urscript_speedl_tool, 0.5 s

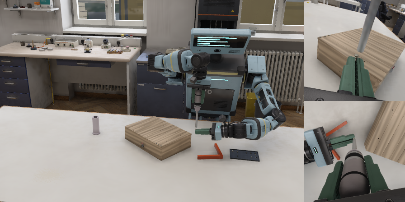R 234 577 1479, 0 100 0, -97 0 25, 33. L 243 747 1475, -96 15 25, 25 -1 97, 2. Base. Camera 1643, 0 37 93, 100 -1 0

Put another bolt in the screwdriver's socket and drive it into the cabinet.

speedl(in_tool([0.003, -0.003, 0.030, 0.00, 0.00, 0.00]), a=5) # right
rq_move(255) # right
speedl(in_tool([0.000, 0.000, 0.000, 0.00, 0.00, 0.00]), a=5) # left
rq_move(255) # left
set_base([0.000, 0.000, 0.000])
